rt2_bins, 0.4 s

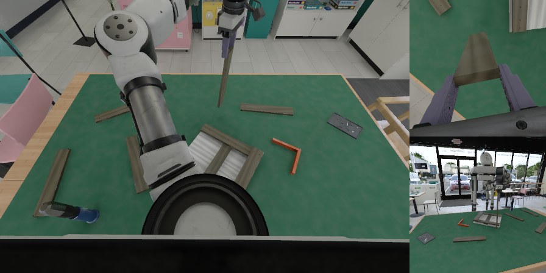R 817 -81 353, 1 1 -100, -90 44 0, 51. Base. Camera 239 0 673, 53 0 -85, 1 -100 0

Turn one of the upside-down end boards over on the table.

0 132 134 128 68 154 199 141 128 128 128
